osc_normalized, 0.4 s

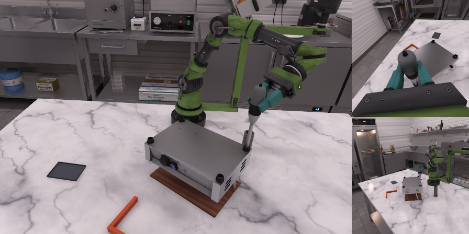R 385 192 331, 42 -74 -52, -87 -50 0, 36. Camera 1017 -8 666, -85 -4 -53, -6 100 2

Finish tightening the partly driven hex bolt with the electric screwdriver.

[-0.008, 0.006, -0.020, 0.000, 0.000, 0.000, 1.00]
